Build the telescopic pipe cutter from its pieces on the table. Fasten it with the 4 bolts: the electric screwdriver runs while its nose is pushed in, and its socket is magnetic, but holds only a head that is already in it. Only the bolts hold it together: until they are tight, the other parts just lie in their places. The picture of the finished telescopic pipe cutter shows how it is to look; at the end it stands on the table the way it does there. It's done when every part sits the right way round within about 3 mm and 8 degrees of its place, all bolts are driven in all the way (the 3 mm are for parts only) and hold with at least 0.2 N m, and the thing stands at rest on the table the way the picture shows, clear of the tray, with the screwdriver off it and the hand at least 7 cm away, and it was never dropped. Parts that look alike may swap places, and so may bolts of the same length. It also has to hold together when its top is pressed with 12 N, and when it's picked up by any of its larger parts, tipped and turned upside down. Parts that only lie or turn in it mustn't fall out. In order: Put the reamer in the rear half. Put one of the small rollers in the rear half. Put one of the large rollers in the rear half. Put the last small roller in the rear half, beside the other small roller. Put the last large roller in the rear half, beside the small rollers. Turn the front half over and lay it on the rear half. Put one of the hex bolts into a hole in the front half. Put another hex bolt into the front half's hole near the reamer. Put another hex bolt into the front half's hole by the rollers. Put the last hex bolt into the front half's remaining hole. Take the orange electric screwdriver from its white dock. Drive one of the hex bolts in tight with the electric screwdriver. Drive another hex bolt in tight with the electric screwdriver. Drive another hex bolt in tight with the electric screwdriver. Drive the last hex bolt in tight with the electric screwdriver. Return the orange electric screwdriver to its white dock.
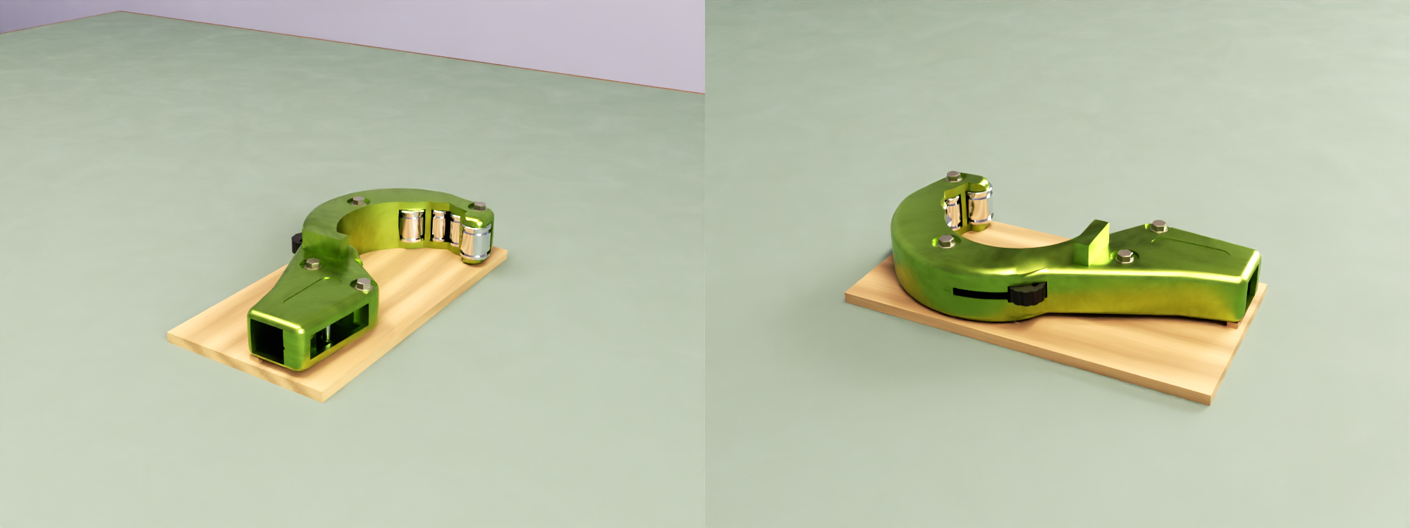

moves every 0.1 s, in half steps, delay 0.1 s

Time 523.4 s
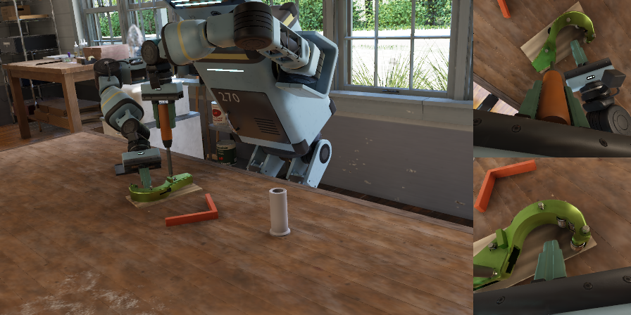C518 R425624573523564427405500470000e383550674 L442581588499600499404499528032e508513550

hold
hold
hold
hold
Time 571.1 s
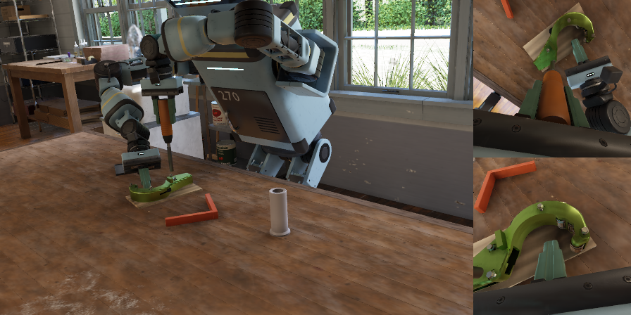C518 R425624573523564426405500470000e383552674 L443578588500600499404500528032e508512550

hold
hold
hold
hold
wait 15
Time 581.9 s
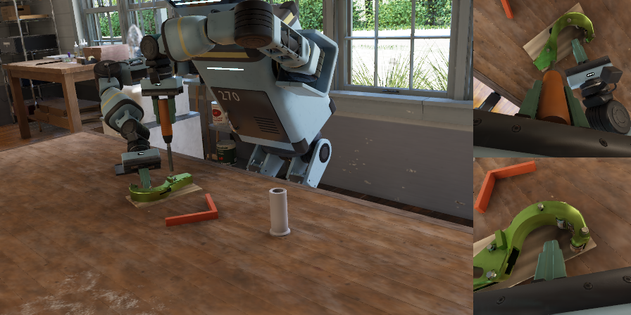C518 R425624573523564426405500470000e383552674 L443578588500600499404500528032e508512550

hold
hold
hold
hold
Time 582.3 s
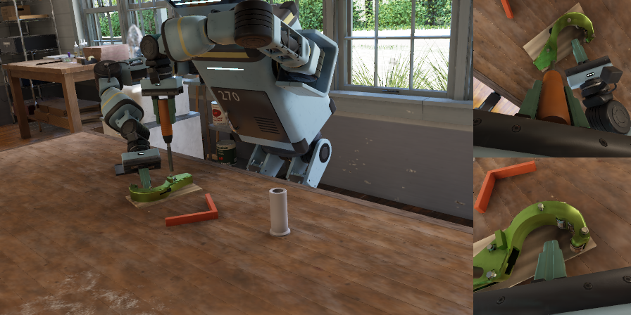C518 R425624573523564426405500470000e383552674 L443578588500600499404500528032e508512550

hold
hold
hold
hold
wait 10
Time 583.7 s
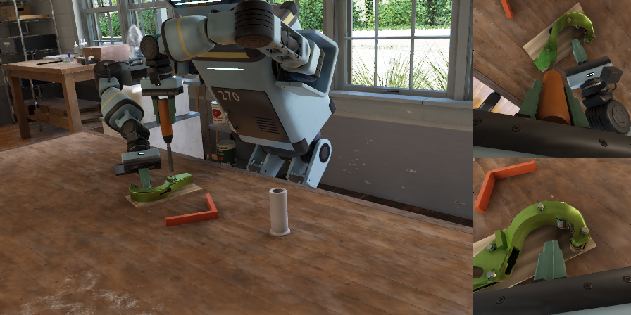C518 R425624573523564426405500470000e383552674 L443578588500600499404500528032e508512550

hold
hold
hold
hold
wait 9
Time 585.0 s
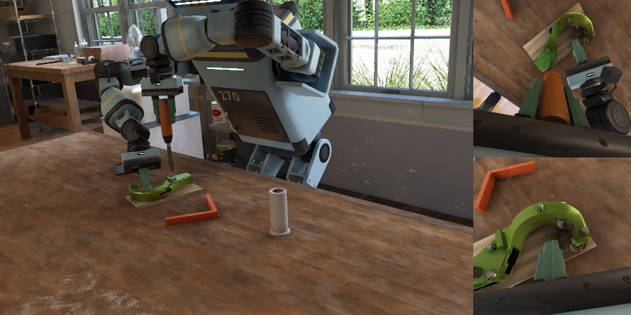C518 R425624573523564426405500470000e383552674 L443578588500600499404500528032e508512550

hold
hold
hold
hold
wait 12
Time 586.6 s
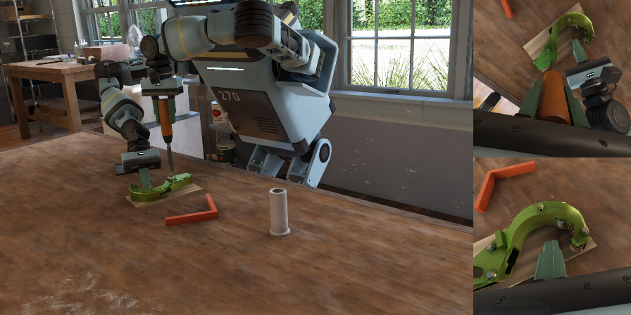C518 R425624573523564426405500470000e383552674 L443578588500600499404500528032e508512550

hold
hold
hold
hold
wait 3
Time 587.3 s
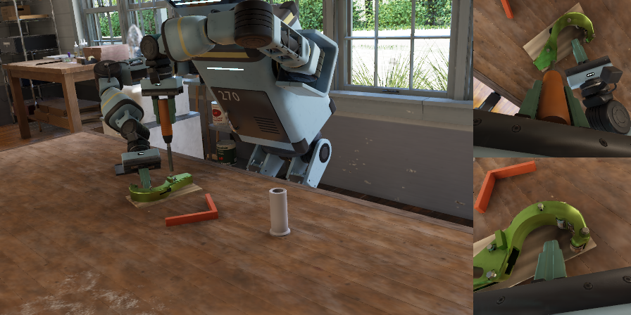C518 R425624573523564426405500470000e383552674 L443578588500600499404500528032e508512550

hold
L498500500
L496502500
L496504498
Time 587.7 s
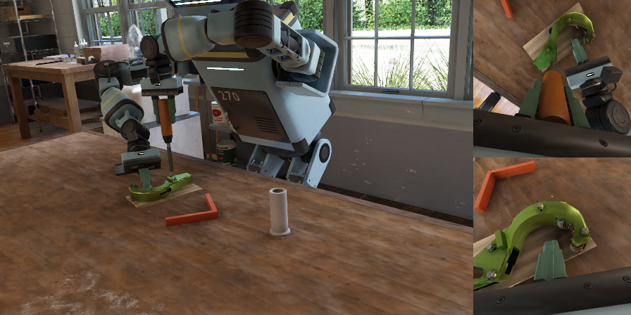C518 R425624573523564426405500470000e383552674 L443578588500600499404500528032e508512550

hold
L498502498
L498502500
L498502500
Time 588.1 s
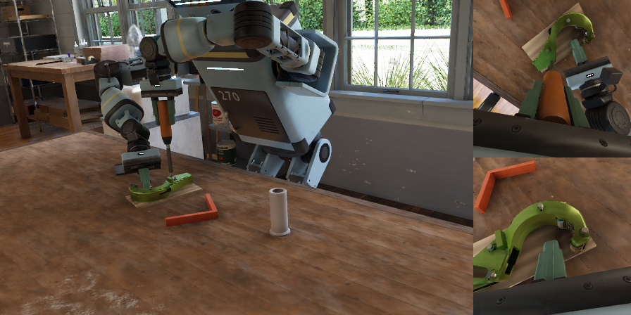C518 R425624573523564426405500470000e383552674 L442579588500600499404500528032e508512550

hold
hold
hold
hold
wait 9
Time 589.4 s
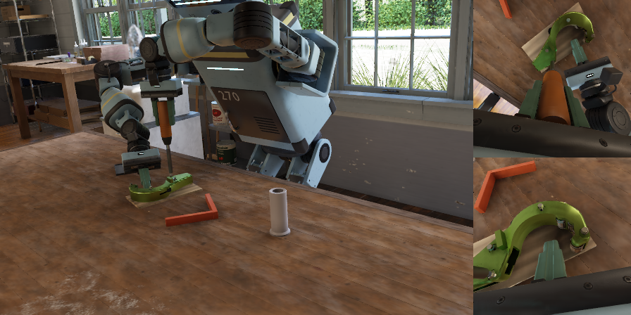C518 R425624573523564426405500470000e383552674 L442579588500600499404500528032e508513550

hold
hold
hold
hold
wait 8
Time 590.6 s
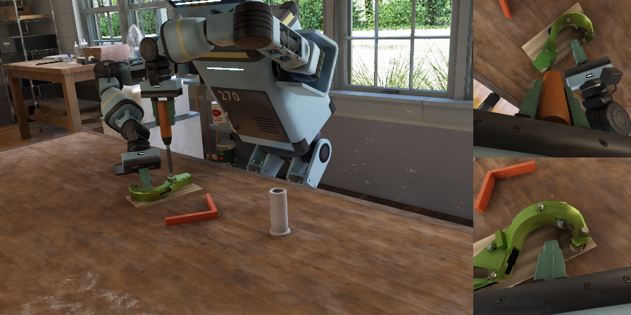C518 R425624573523564426405500470000e383552674 L442579588500600499404500528032e508513550

hold
hold
hold
hold
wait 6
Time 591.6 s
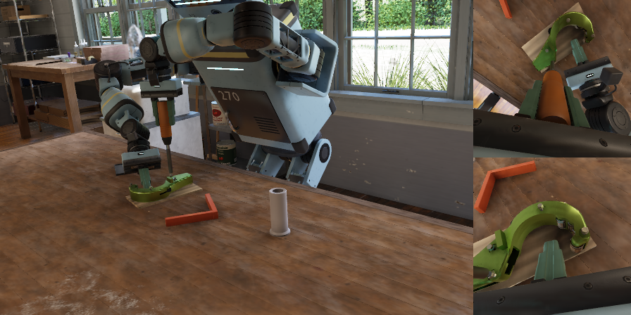C518 R425624573523564426405500470000e383552674 L442579588500600499404500528032e508513550

hold
hold
hold
hold
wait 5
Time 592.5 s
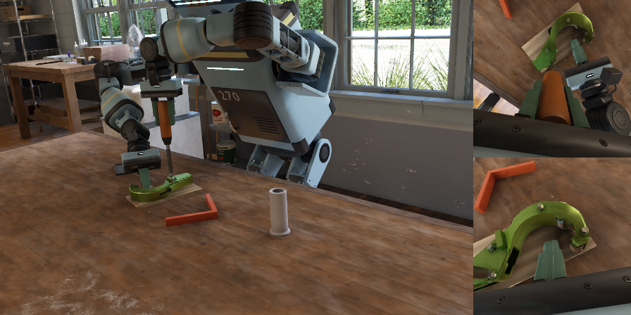C518 R425624573523564426405500470000e383552674 L442579588500600499404500528032e508513550

hold
hold
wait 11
L498500498
L496500498
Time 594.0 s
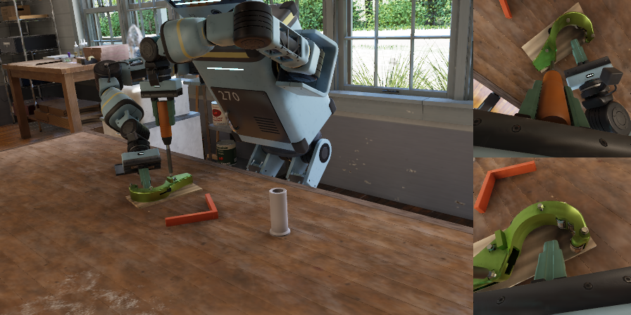C518 R425624573523564426405500470000e383552674 L442579588500600499404500528032e508513550

L496500500
hold
L498500500
hold
hold
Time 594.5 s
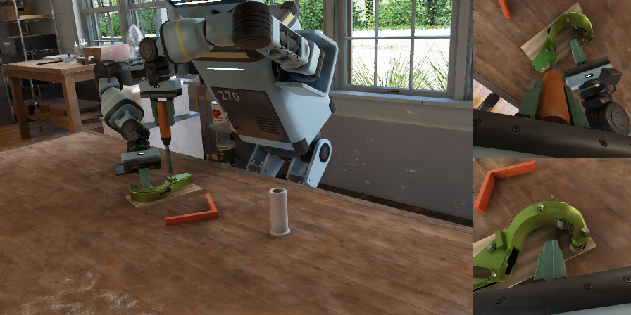C518 R425624573523564426405500470000e383552674 L442579588500600499404500528032e507513550

hold
hold
hold
hold
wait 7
